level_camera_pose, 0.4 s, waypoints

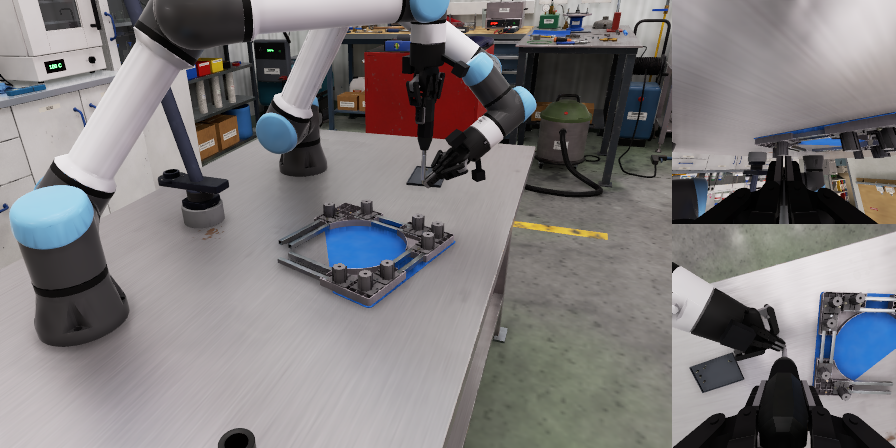R 192 273 1146, 0 100 1, -62 1 -78, 34. L 217 440 1152, -78 58 -23, 27 0 -96, 2. Camera 1283, -2 43 90, 100 4 0
R548568537500600501438501422034 L554610538422558477527500404002

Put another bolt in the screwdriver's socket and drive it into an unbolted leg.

R548568537500600501438501422025 L554610538422558477527500404017
